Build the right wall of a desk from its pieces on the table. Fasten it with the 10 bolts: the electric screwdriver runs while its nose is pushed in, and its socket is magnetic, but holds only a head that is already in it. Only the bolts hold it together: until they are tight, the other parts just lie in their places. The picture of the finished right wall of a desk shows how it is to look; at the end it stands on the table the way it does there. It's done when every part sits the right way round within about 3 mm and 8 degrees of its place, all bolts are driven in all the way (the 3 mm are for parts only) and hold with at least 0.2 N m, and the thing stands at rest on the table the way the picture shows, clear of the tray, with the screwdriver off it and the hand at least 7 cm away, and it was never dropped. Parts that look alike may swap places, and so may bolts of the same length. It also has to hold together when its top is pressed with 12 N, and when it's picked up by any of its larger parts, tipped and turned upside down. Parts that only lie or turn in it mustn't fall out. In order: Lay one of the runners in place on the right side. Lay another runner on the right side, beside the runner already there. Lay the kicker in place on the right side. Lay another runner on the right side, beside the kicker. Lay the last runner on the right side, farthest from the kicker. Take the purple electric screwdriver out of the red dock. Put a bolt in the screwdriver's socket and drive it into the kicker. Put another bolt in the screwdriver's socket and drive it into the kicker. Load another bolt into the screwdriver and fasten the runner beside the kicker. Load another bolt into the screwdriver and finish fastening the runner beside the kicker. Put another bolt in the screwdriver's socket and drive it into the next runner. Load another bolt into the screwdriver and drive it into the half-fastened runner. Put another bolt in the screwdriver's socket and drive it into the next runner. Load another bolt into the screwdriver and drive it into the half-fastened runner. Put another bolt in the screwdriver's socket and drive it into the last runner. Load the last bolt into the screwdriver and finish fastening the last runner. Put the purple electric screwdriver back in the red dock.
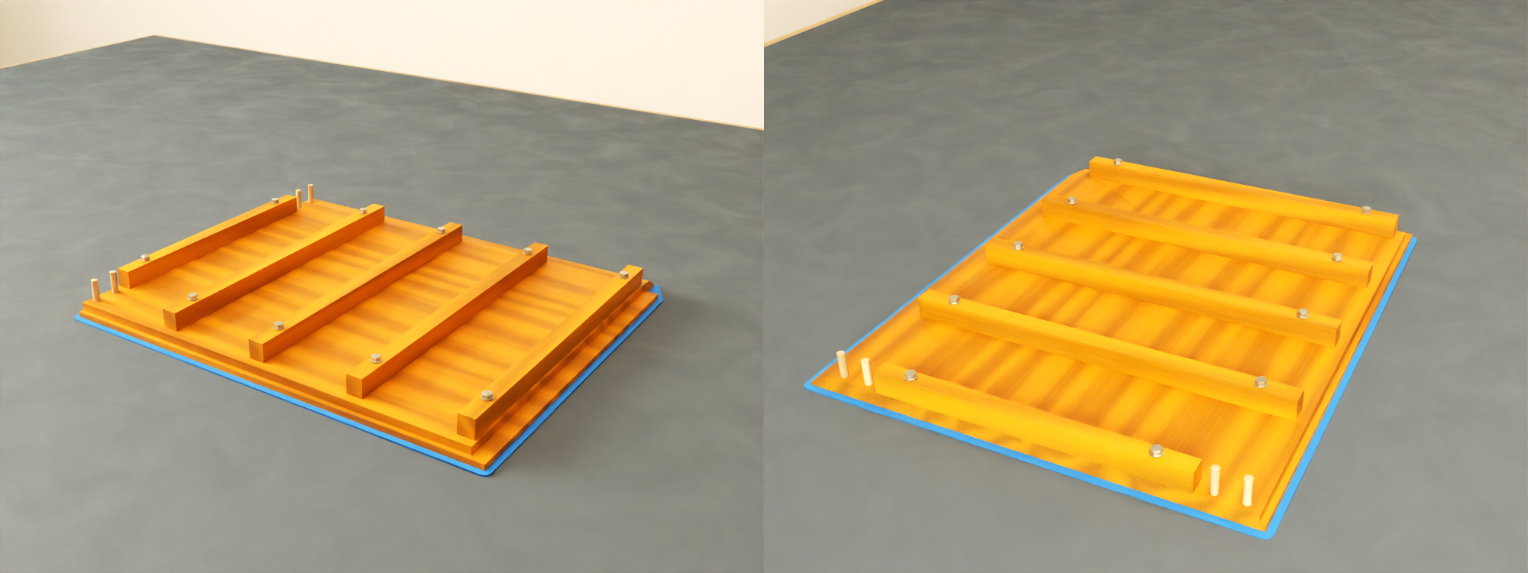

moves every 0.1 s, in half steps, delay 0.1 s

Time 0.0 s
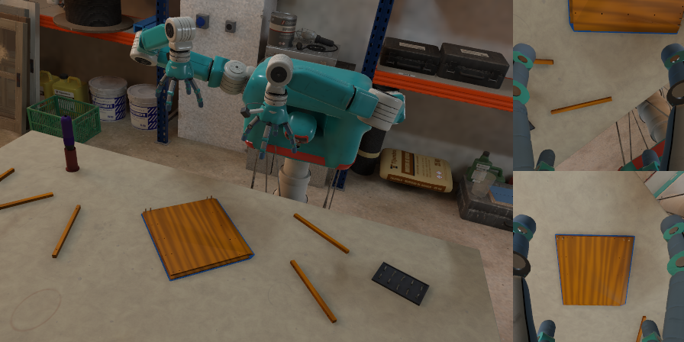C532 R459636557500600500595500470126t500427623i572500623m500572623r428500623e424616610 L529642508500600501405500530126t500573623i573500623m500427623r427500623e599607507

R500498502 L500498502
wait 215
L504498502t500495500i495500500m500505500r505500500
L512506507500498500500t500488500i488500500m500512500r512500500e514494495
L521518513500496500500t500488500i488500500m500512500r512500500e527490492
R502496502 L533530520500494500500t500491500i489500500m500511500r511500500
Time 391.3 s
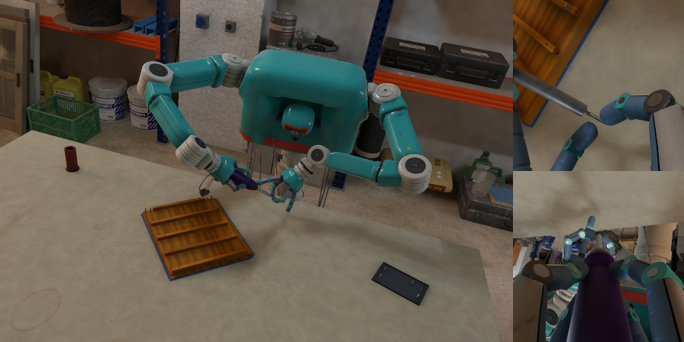C532 R514683521571561536487461591029t500479622i521500622m500522622r479500622e440625560 L541707535436576488481500598011t500512611i588500614m500488611r411500614e640657511

Rt501523486m507468479 Li506500496r495500496
Rt501523486m507468479 Lr496500497
Rt501523486m507468479
R498494502t501523486m507468479 Li501500499r499500499
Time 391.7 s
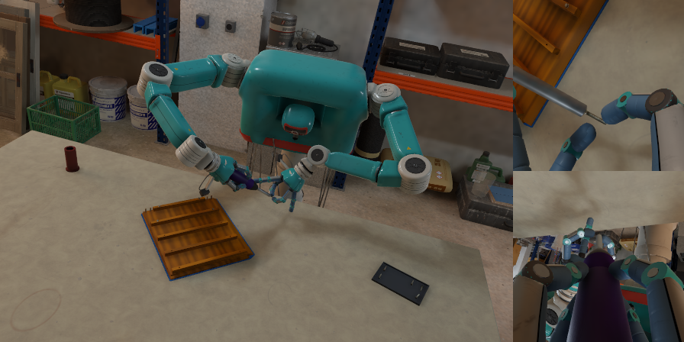C532 R514683521571561536487461591029t500479622i521500622m500522622r479500622e440625560 L541707535436576488481500598012t500513611i595500610m500487611r404500609e640657511

R494490500t501523486m507468479 Li502500498
R488484495t501523486m507468479
R481476489t501523487m507468480 Lr498500498
R477472479t501523487m507468479 Lr497500497
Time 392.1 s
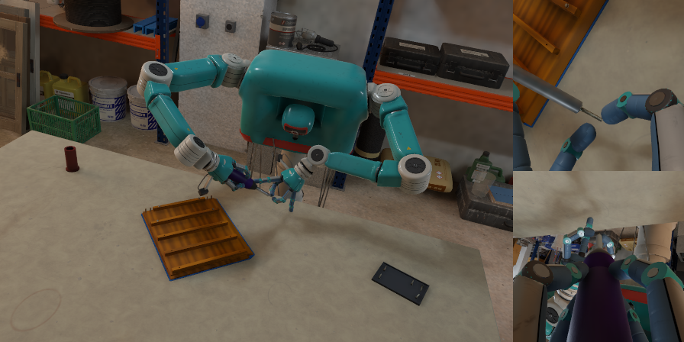C532 R512681520571561536487461591029t500479622i521500622m500522622r479500622e440624561 L541707535436576488481500598012t500513611i595500610m500487611r406500611e640657511

R480474467t501523486m507468479
R488478465498498504500t501523486m507468479 L504498502
R492482475493498510500t501523486m507468479 L508502504t500499500m500501500r498500498
R493482488487498519500t501523487m507468479 L520506505500500498500t500499499i501500499m500503498
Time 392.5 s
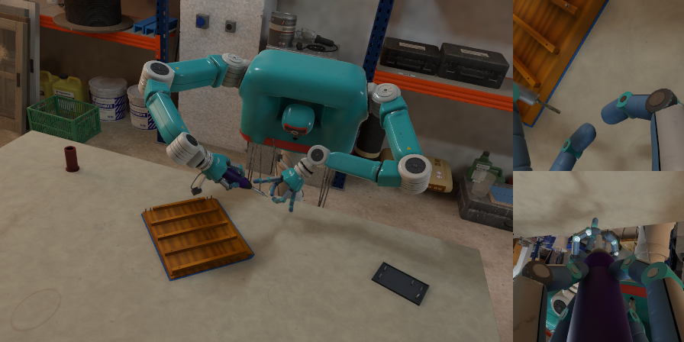C532 R508677513569563536487462592029t500479622i521500622m500522622r479500622e443622558 L541707535436576488481500598012t500513611i594500610m500487611r406500611e641657512

R490484497480496529500t501523487m507468479 L534508504t500496498i499500500m500506497r500500499
R490486503476494535500t501523487m507468479e506440506 L551492489502496494500t500495497i496500503m500507496r503500502e544470499
R492488507476494537500t501523486m507468479 L564466468507492490500i495500504r505500504
R489488511474494538500t501523487m507468479 L565450456507490488500t500502502i503500498m500497503r495500495
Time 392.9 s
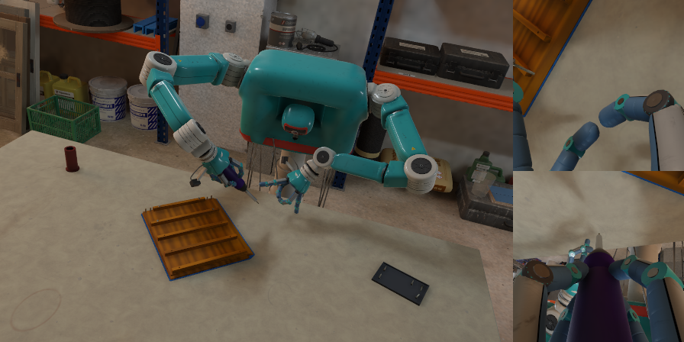C532 R506676512552581527491474596029t500479622i521500622m500522622r479500622e444611560 L550707533439578488479499598002t500508609i590500614m500493608r410500614e650651511

R489490515475492541500t501523487m507468479 L559454458507492488500r491500492
R491488515475492541500t501523487m507468479 L557462457507492486500i506500495m500495503r491500493
R493490514477492541500t501523487m507468479 L561468454507490486500r493500494
R493492514480492537500t501523487m507468479 L569472448507488486500i503500497r497500497
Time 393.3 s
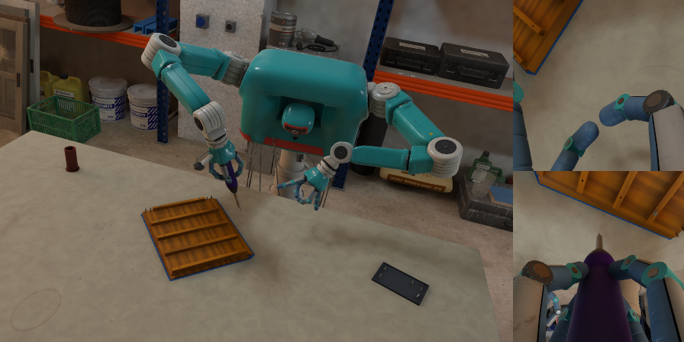C532 R503675515524596512491490599029t500479622i521500622m500522622r479500622e447599562 L563699523447584488472496596008t500511611i592500613m500490611r405500610e662636513

R493498514482494533500t501523487m507468479 L576476441507488484500i503500497e557434524
R495504512487496523500t501523487i465500475m507468479 L580482437507488484500i506500495
R498510508491496513500t501523487m507468479 L586486433509486483500
R500514504496498508500t501523487m507468479 L588490431509486483500
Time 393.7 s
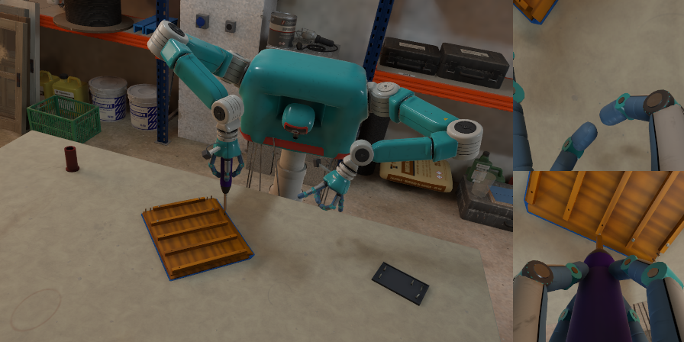C532 R501676517503600500488500599029t500479622i521500622m500522622r479500622e450593561 L581695510458590488462494592009t500511611i593500611m500489611r404500608e674624519

R500512500t501523487m507468479 L584492431507486482500i502500498
R500508500t501523487m507468479 L582498433507486482500
Rt501523487m507468479 L580500435505486482500
R500496502t501523487m507468479 L582502435505484482500i502500498e511486513
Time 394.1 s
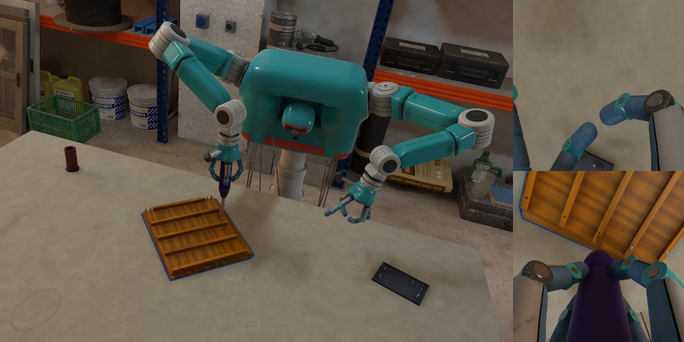C532 R501680516501600499488501599029t500479622i521500622m500522622r479500622e451594560 L599694495471595490452494587009t500511611i595500610m500489611r404500608e680620524

Rt501523487m507468479e504496500 L584504433505484482500
Rt501523487m507468479 L584506433503484482500
R502492502t501523487m507468479 L582512435503486482500
Rt501523487m507468479 L578520443503486482500
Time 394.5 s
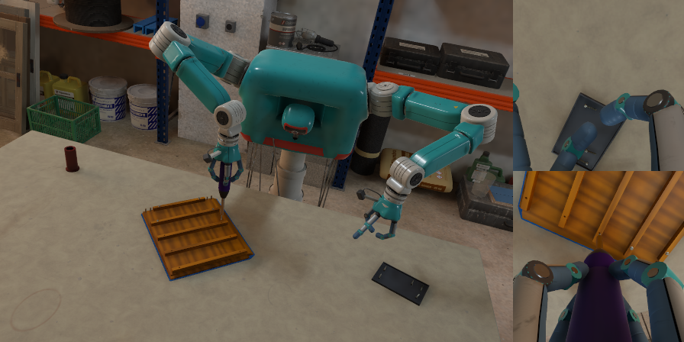C532 R501680516501600499488501599029t500479622i521500622m500522622r479500622e452594560 L618697480485598491441498581009t500511611i595500610m500489611r404500608e681618525

Rt501523487m507468479 L567520446503486484500
Rt501523487m507468479 L559524452503488486500
Rt501523487m507468479 L555528457501490488500
Rt501523487m507468479 L557538455501490488500
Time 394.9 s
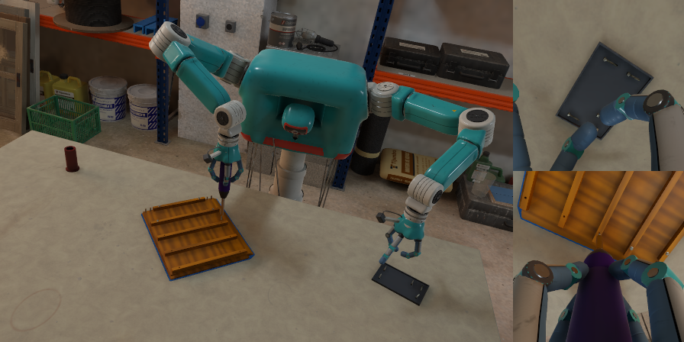C532 R500680517501600499488501599029t500479622i521500622m500522622r479500622e451594560 L633702469496600493434502575009t500511611i595500610m500489611r404500608e679622523

Rt501523487m507468479 L563548450501488486500
Rt501523487m507468479 L557554455501490488500
Rt501523487m507468479 L544556469499494490500
Rt501523487m507468479 L527544486498496494500
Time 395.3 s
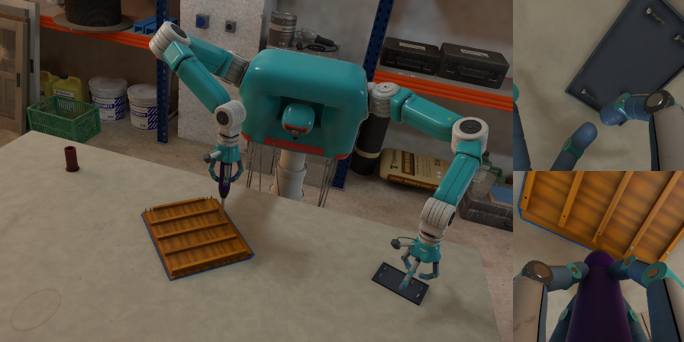C532 R500680516501600499488501599029t500479622i521500622m500522622r479500622e451594560 L645714459505600495429507570009t500511611i595500610m500489611r404500608e674630519

Rt501523487m507468479 L510528497
Rt501523487m507468479 L502514500
Rt501523487m507468479 L500504502
Rt501523487m507468479
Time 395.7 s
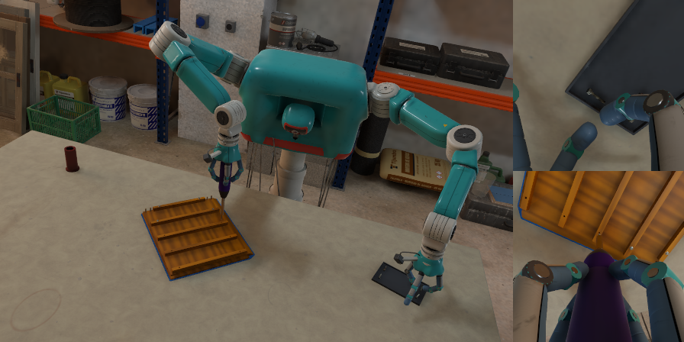C532 R500680517501600499488501599029t500479622i521500622m500522622r479500622e451594560 L647720457507600494428509569009t500511611i595500610m500489611r404500608e673633518

Rt501523487m507468479
Rt501523487m507468479 L500496502
Rt501523487m507468479
Rt501523487m507468479
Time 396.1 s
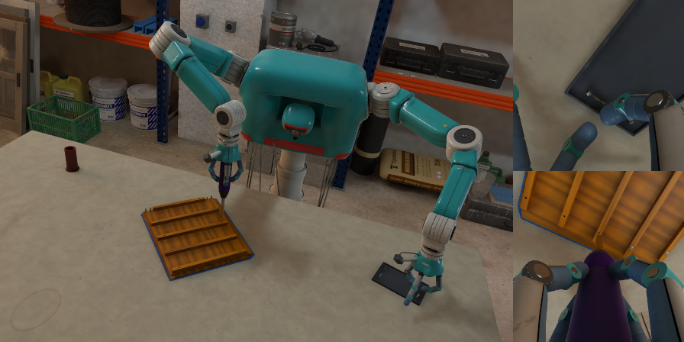C532 R500680516501600499488501599029t500479622i521500622m500522622r479500622e451594560 L647720458507600494428509569009t500511611i595500610m500489611r404500608e673633518

Rt501523487m507468479
Rt501523487m507468479
Rt501523487m507468479
Rt501523487m507468479
Rt501523487m507468479
Rt501523487m507468479
Rt501523487m507468479
Rt501523487m507468479
Rt501523487m507468479
Rt501523487m507468479
Rt501523487m507468479
Rt501523487m507468479
Rt501523487m507468479
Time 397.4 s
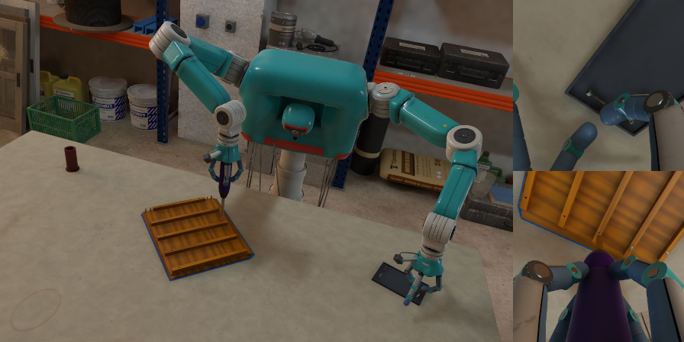C532 R500680517501600499488501599029t500479622i521500622m500522622r479500622e451594560 L647720458507600494428509569009t500511611i595500610m500489611r404500608e673633518

Rt501523487m507468479
Rt501523487m507468479
Rt501523487m507468479
R502496502t501523487m507468479 L500498502
R502500502t501523487m507468479 L500502500
R502504502t501523487m507468479 L502510500500498502500
R500506502t501523487m507468479 L502522502
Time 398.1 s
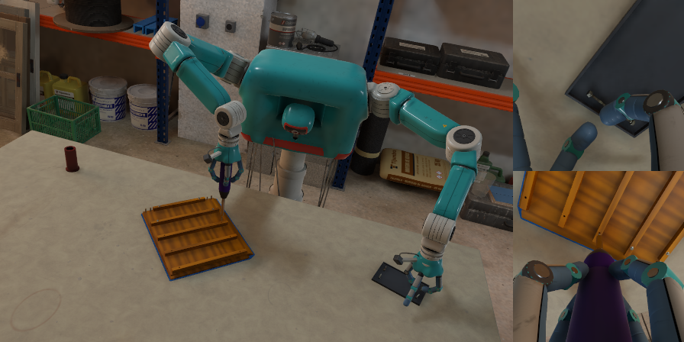C532 R501681517501600499488501599029t500479622i521500622m500522622r479500622e452594560 L647721457507600494428509569009t500511611i595500610m500489611r404500608e672634518

R500504502t501523487m507468479 L502528502500498502500
R502500502t501523487m507468479 L502524500
R502498500t501523487m507468479 L500516502
R502498500t501523487m507468479 L502510502500498500500
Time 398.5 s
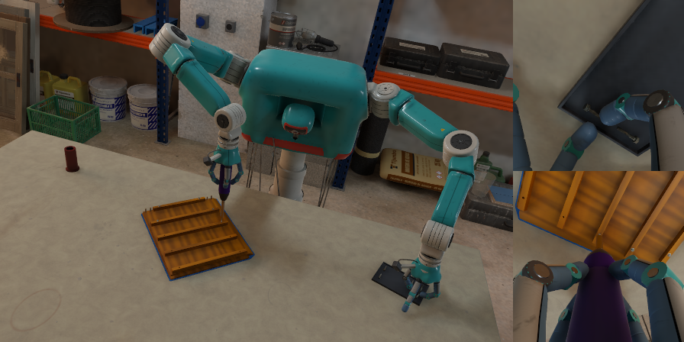C532 R501682516501600499488501599029t500479622i521500622m500522622r479500622e452595559 L648727457506600495427508568009t500511611i595500610m500489611r404500608e671637518

R500498502t501523487m507468479 L502506502
R500498504t501523487i465500476m507468479 L500504502
R500500504t501523487m507468479 L500504502
Rt501523487m507468479
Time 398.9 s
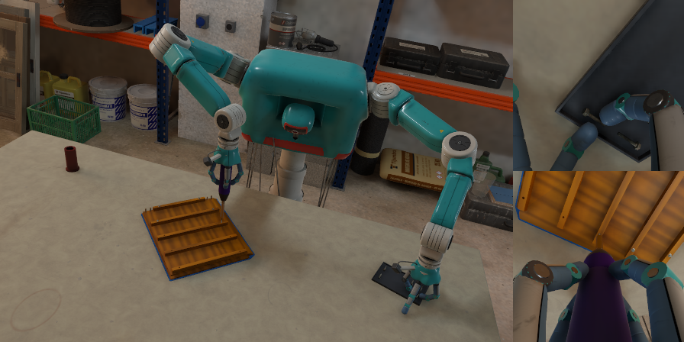C532 R501683517501600499488501599029t500479622i521500622m500522622r479500622e452595559 L648728457506600495427508567008t500511611i595500610m500490610r404500608e671638517

R500500502t501523487m507468479 Lm500499502
Rt501523487m507468479 L500502504
R500500502t501523487m507468479 Lm500499503
Rt501523487m507468479 Lm500498503
Rt501523487m507468479
Rt501523487m507468479 Lm500498503
Rt501523487m507468479 Lm500498504
Rt501523487m507468479
Rt501523487m507468479 Lm500497504
Rt501523487m507468479
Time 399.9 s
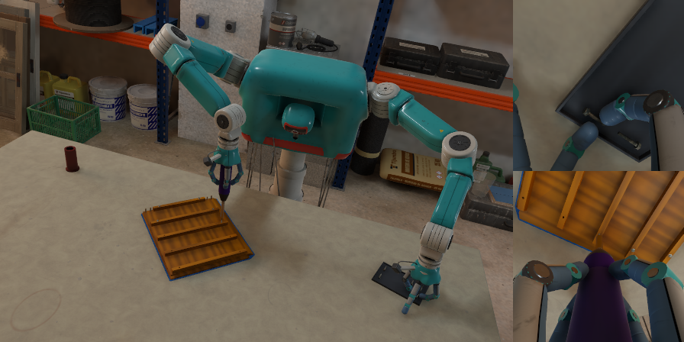C532 R501683517501600499488501599029t500479622i521500622m500522622r479500622e452595559 L648728457506600494427509567008t500511611i595500610m500490611r404500608e671638517

Rt501523487m507468479
Rt501523487m507468479
Rt501523487m507468479 Lm500496504
Rt501523487m507468479
R500498502t501523487m507468479 Lt500495500i501500499m500503502
R500494502t501523487m507468479 Lm500504501
R500492502t501523487m507468479 Lt500495500m500505500
R500492502t501523487m507468479 Lt500495500m500504501
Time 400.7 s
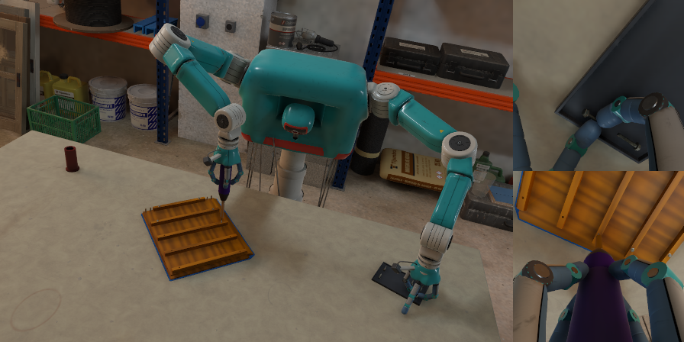C532 R500683517501600499488501599029t500479622i521500622m500522622r479500622e452595559 L648728457506600495427508568000t500506611i595500610m500494610r404500608e671638517

R502492502t501523487m507467479 L500500504t500499499i501500499m500502499r501500501
R502494500t501523487m507468479 L498500506504500502500t500497497i499500501m500504496r504500503
Rt501523487m507468479 L494500508506502504500t500498497i497500502m500505495r505500504
R500496500t501523487m507468479 L489498511506502506500i496500503r505500504
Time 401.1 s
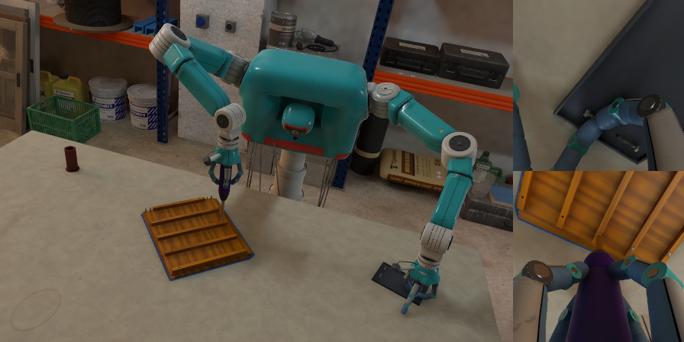C532 R501683517501600499488501599029t500479622i521500622m500522622r479500622e452595559 L647728458505600497427506568000t500506611i593500611m500494610r407500611e671639517

R500496502t501523487m507468479 L489496513506500506500t500497498i496500503m500506496r505500504
Rt501523487m507468479 L491496511506500506500t500496497i495500504m500507495r505500504
R502498502t501523487m507467479 L493496510t500497498i497500502m500505497r503500502
R500500502t501523487m507467479 Lt500499499i501500499m500501499r498500499
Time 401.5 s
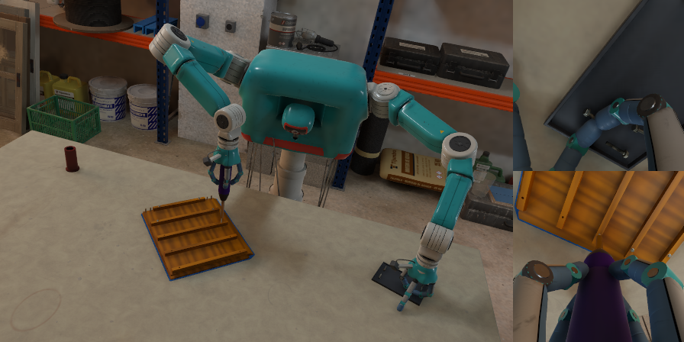C532 R501683517501600499488501599029t500479622i521500622m500522622r479500622e452595559 L645728460501600500427500568000t500506610i588500615m500494610r412500615e671639518

Rt501523487m507468479 Lt500501500i501500499m500499500r497500497
Rt501523487m507468479 L500502502t500503500i503500498m500497500
Rt501523487i465500475m507467479 L500504502t500501501i507500494m500499501r494500495
Rt501523487m507467479 Lt500498499i505500496m500503499r495500496
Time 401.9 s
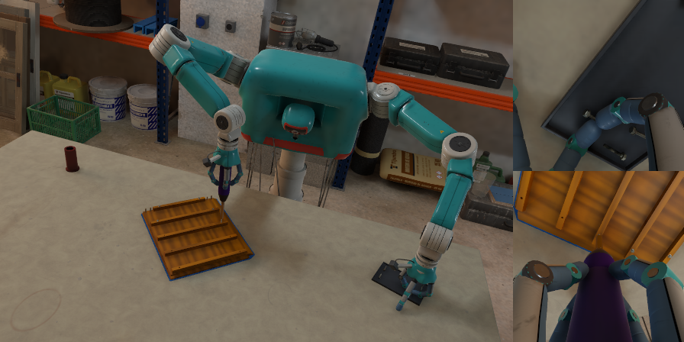C532 R500683517501600499488501599029t500479622i521500622m500522622r479500622e452596559 L645728460501600500427500568000t500507610i592500612m500493610r408500612e671639518

Rt501523487m507467479 Lt500495498i499500500m500507497r501500501
R502496500t501523487m507467479 Lt500497498i495500504m500505497r505500504
Rt501523487m507467479 Li495500504
Rt501523487i465500476m507467479 Li495500504r505500503
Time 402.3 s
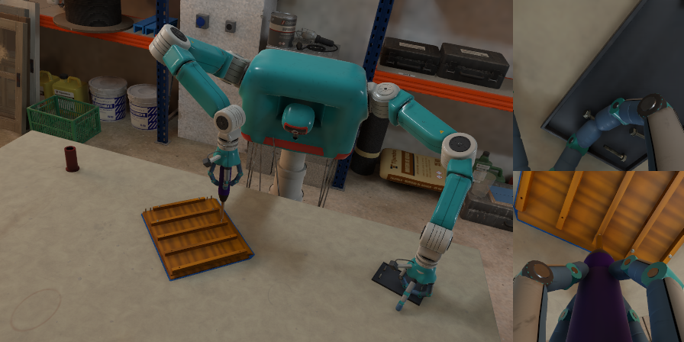C532 R501684516501600499488501599029t500479622i521500622m500522622r479500622e452596559 L644729460501600500427500568000t500506610i590500613m500494610r409500613e671639518

Rt501523487m507467479 Li494500504r505500503
Rt501523487m507467479 Li495500503
Rt501523487m507467479 Lr503500502
Rt501523487m507467479 Li495500503
Rt501523487m507467479 L502500502502500500500
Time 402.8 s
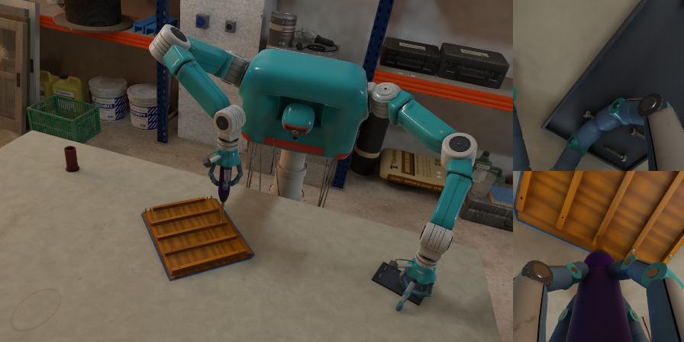C532 R501684516501600499488501599029t500479622i521500622m500522622r479500622e452596559 L644728460500600500427500568000t500506610i589500614m500494610r411500614e671639518

Rt501523487m507467479 Lt500497499
Rt501523487m507467479 Lm500505497
Rt501523487m507467479 Lt500496498i494500504r504500503
Rt501523487m507467479 Lm500506496
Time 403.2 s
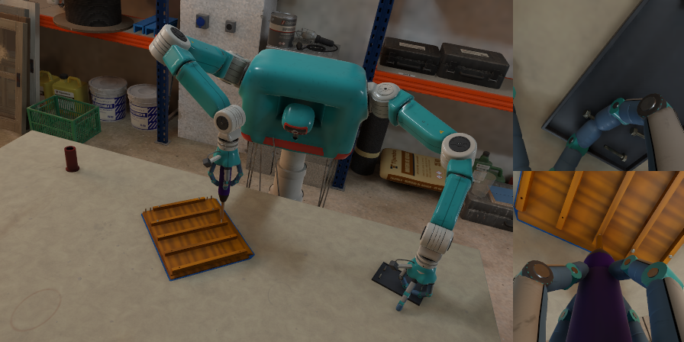C532 R501684517501600499488501599029t500479622i521500622m500522622r479500622e452596559 L644728460500600500427500568000t500506610i588500615m500494610r412500614e671639518

Rt501523487m507467479 Lr505500503
Rt501523487m507467479 Lr506500504
Rt501523487m507467479
Rt501523487m507467479
Rt501523487m507467479
Rt501523487m507467479
Rt501523487m507467479 Lm500507495
R500496502t501523487m507467479 L502496502
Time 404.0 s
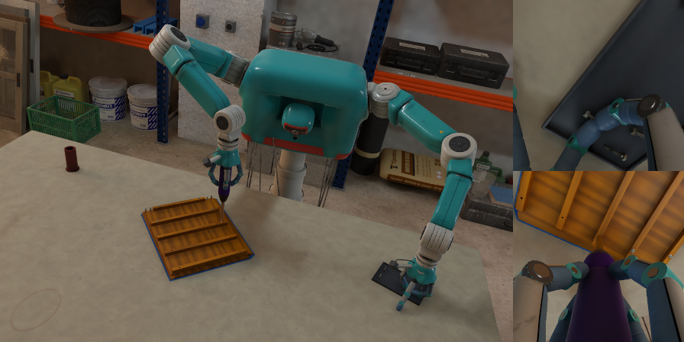C532 R501684517501600499488501599029t500479622i521500622m500522622r479500622e452596559 L644728460500600501427500568000t500505610i588500615m500494610r413500615e671639518

R500500502t501523487m507467479 L502490504
R502504502t501523487m507467479 L500478504r506500503
R502506502t501523487m507467479 L496462504i494500503r506500503
R502504502t501523487m507467479 L483448513498502504500i494500503r506500503
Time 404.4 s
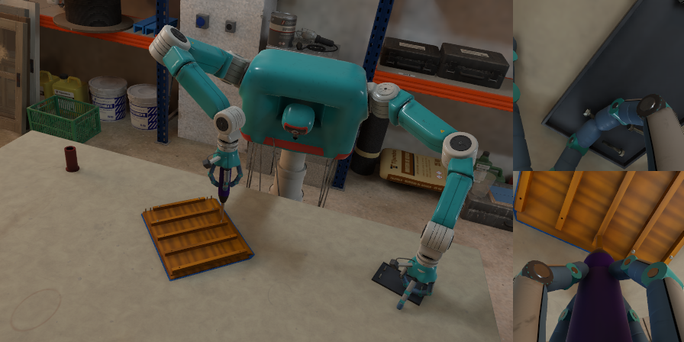C532 R501685516501600499488501599029t500479622i521500622m500522622r479500622e452597558 L644726461500600501427500568000t500505610i583500618m500494610r418500618e672636518

R500504502t501523487m507467479 L470442526498506508500i494500503
R500504502t501523487m507467479 L456442537497508510500i495500502r504500502
R500506502t501523487m506467479 L445442543497510510500i496500502e519460513
R500508502t501523487m506467479 L441446544497510512500r502500501
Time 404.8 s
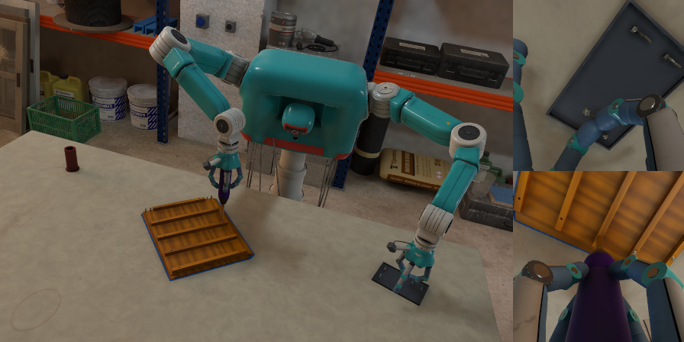C532 R501686516501600499488501599029t500479622i521500622m500522622r479500622e452597558 L637714466495600499430497572000t500505610i577500621m500495610r423500621e677628521

R500508502t501523487m506467479 L445454545497510512500
Rt501523487m506467479 L445462547497510512500
Rt501523487i466500476m506467479 L437464546497512512500
Rt501523487i466500477m506467479 L431468550497512512500
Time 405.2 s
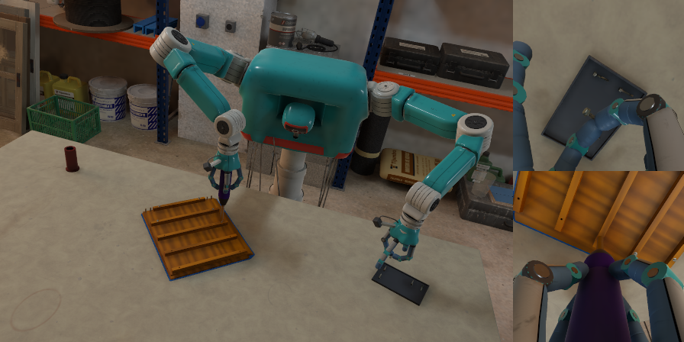C532 R501687516501600499488501599029t500479622i521500622m500522622r479500622e452597557 L624705476486599497437494577000t500505610i575500622m500495610r424500622e680624523

R498506502t501523487m506467479 L424470555495512514500
Rt501523487m506467479 L420474559493514516500e496488498
Rt501523487m506467479 L418478561495514518500
Rt501523487m506467479 L416480561495514518500
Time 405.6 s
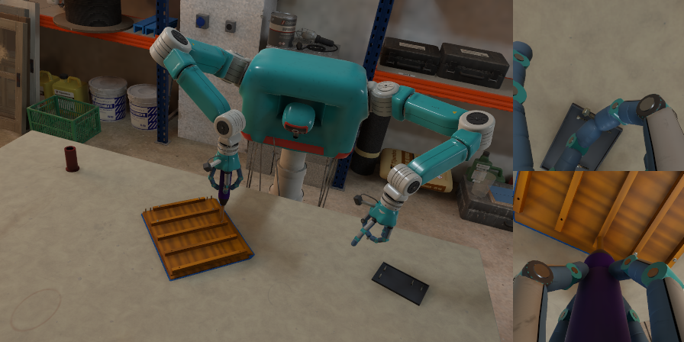C532 R501687516501600499487501599029t500479622i521500622m500522622r479500622e452597557 L607699488476597495445491583000t500505610i575500622m500495610r424500622e679622523

Rt501523487m506467479 L416484563493514516500
Rt501523487m506467479 L416484563491514515500
R498506504t501523487m506467479 L418482561491514517500e471506480
Rt501523487m506467479 L418486563491514517500
